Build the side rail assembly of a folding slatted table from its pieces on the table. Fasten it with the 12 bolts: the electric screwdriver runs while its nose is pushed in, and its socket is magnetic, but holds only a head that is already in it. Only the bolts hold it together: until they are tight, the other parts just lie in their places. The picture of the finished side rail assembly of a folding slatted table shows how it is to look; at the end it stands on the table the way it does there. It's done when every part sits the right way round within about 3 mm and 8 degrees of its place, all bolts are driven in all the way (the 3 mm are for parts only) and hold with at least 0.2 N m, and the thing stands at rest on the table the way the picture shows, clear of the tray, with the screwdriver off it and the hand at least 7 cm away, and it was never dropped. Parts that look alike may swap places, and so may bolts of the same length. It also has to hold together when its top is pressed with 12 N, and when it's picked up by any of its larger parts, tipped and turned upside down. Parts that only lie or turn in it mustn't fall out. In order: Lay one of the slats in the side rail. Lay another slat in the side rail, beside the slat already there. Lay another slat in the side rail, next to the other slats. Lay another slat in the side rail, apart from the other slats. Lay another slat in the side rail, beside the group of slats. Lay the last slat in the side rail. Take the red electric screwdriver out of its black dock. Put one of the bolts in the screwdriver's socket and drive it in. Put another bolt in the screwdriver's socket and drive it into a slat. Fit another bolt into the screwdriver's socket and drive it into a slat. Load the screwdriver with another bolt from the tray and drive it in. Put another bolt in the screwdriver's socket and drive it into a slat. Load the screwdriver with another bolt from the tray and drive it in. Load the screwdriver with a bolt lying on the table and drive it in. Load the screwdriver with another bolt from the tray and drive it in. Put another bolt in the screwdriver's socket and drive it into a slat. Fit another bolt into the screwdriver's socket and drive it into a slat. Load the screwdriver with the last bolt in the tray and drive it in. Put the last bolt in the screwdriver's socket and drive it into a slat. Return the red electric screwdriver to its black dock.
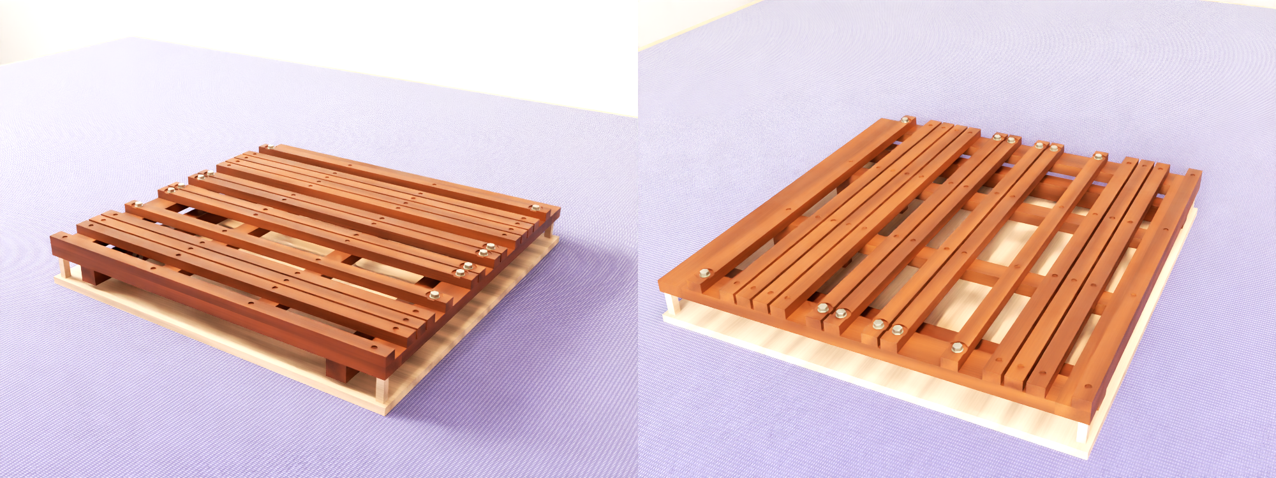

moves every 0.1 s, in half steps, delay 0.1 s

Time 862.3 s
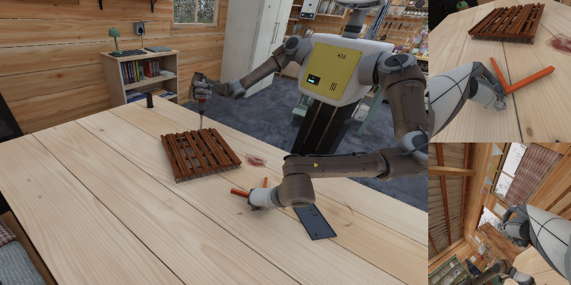C535 R509567435578476442438465430000t525582621i526584602m506545577r488537571e543603544 L558653367527593523591483463000t519455621i520441622m507452570r489455563e649573357

L516496489t500497499i500503499m500499499
L514498488499506502500t500497499
L500498504500500500500t500497499r500500499
Lt500497499
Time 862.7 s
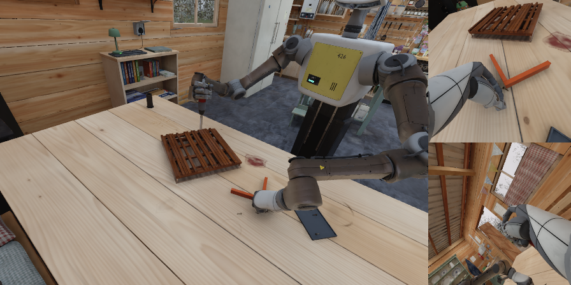C535 R509567435578476442438465430000t525582621i526584602m506545577r488537571e543603544 L562653364527594523591483461000t519454621i519442622m507452569r489454562e651572357

Lt500497499
Lt500498499
Lm500500499
hold
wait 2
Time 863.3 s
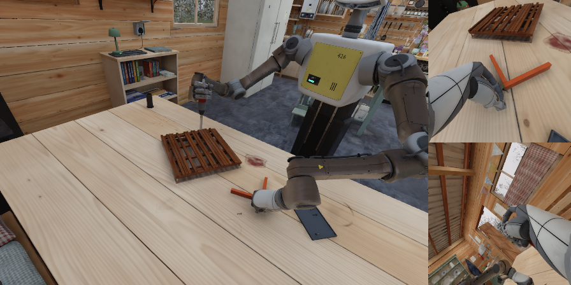C535 R509567435578476442438465430000t525582621i526584602m506545577r488537571e543603544 L561653365527593523591483463000t519454621i519442622m507452568r489454561e651572357

L505496496499504502500t500499500m500500502r500500501
L510496487499510502500t500502502i500498502m500501509r500503510
L514496485502518501500t500499502i500502502m500501512
L513498487502524501500i500503501r500501507
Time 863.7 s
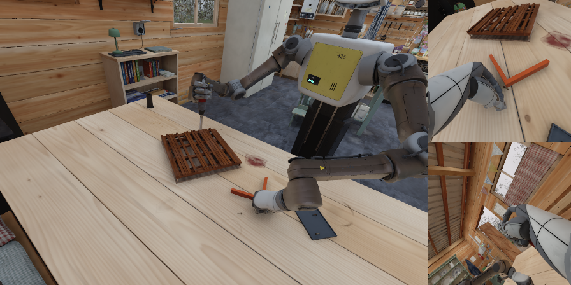C535 R509567435578476442438465430000t525582621i526584602m506545577r488537571e543603544 L562653363528594522589483459000t519456622i519440624m507453574r490457567e651572357

L510498492500528500500t500498499i500502499m500500503
L509498493498532499500t501494497i501505497m500500498r500499498
L509498493498530499500t501493497i501507497m500500496r500500497
L505498496500526500500t501493498r500500497
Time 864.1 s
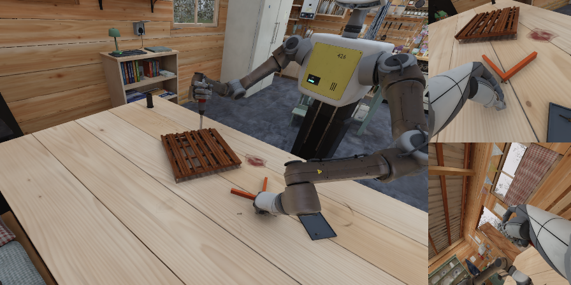C535 R509567435578476442438465430000t525582621i526584602m506545577r488537571e543603544 L564653361531594516579484440000t519454622i519442624m507453578r490456570e646572358

L505498496500522500500t501494498m500500497r500500497
L507498497500520500500t501494498m500500497r500500497
L507498497500522500500t501494498i501505497m500500497r500500497
L507498497498522499500t501494498m500500497r500500497
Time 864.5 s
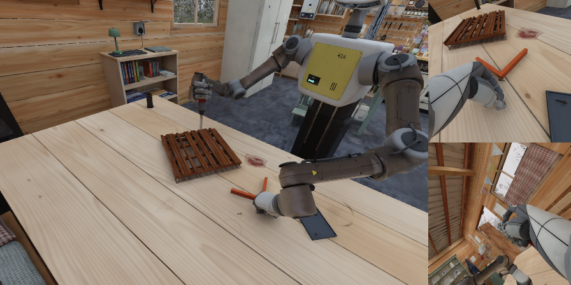C535 R509567435578476442438465430000t525582621i526584602m506545577r488537571e543603544 L565653359533594510566484427000t519454623i519443624m507453574r490456565e640572361

L505498499498522499500m500500497r500499498
L505498499500522500500i501506497m500500497r500499498
L505498499500522500500m500499498
L505498499500524500500m500499498r499499498
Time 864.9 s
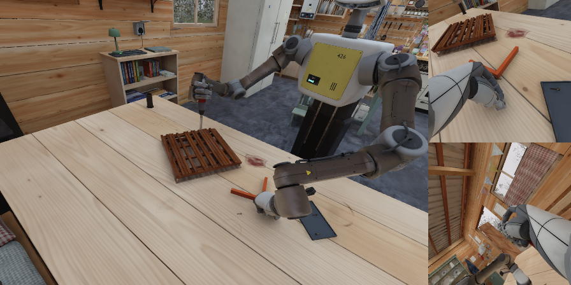C535 R509567435578476442438465430000t525582621i526584602m506545577r488537571e543603544 L565653359534594505555484418000t519454623i519443624m507452570r490455563e637572362

L505498499498524499500t501494497
L505496499498524499500t501494497r500499499
L505496499500524500500
L505498499500524500500
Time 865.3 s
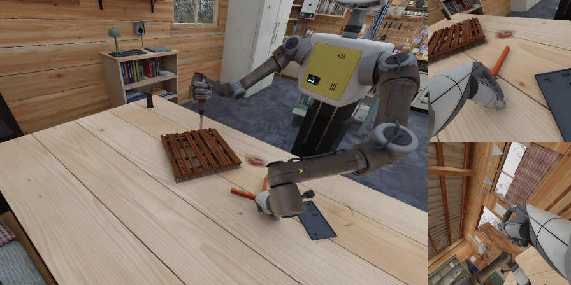C535 R509567435578476442438465430000t525582621i526584602m506545577r488537571e543603544 L566653358535594499540484410000t519454622i519443624m507452569r489454561e632572365

L506498501498524499500
L506496501498524499500
L506498501500522500500
L504498500500522500500e466492522
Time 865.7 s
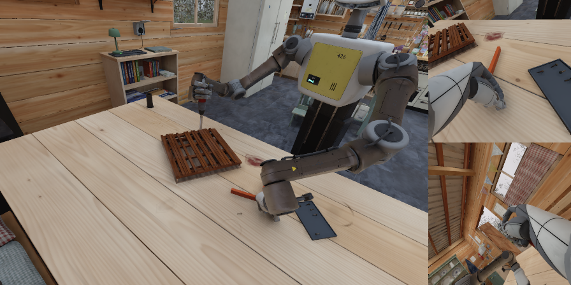C535 R509567435578476442438465430000t525582621i526584602m506545577r488537571e543603544 L567653357534594492521484404000t519454622i519443624m507452569r489454561e627571368

L507498500500522500500
L507496500498522499500
L507498500498522499500
L506498501500522500500
